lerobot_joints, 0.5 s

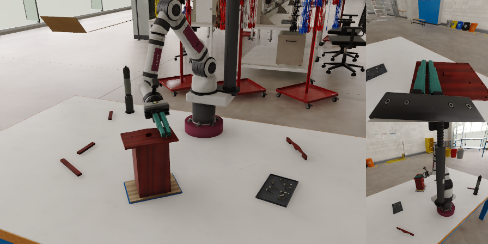R joints 21 32 129 90 78 -1, 459 44 204, 73 63 -28, 64 -76 -5, 6. Camera 1274 463 649, -83 -37 -41, -40 92 -2
{"j1.pos": 21.1, "j2.pos": 32.3, "j3.pos": 129.1, "j4.pos": 89.7, "j5.pos": 78.0, "j6.pos": -1.0, "grip.pos": 7}

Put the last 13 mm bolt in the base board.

{"j1.pos": 21.5, "j2.pos": 32.1, "j3.pos": 129.3, "j4.pos": 89.3, "j5.pos": 78.0, "j6.pos": -0.9, "grip.pos": 26}
